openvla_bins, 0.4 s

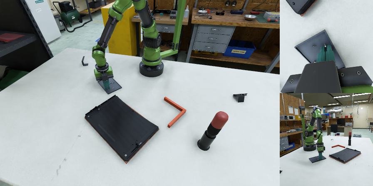R -198 -39 815, 3 73 69, -95 23 -21, 5. Camera 542, -2 -73 -69

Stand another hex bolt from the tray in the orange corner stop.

127 122 122 128 128 128 18
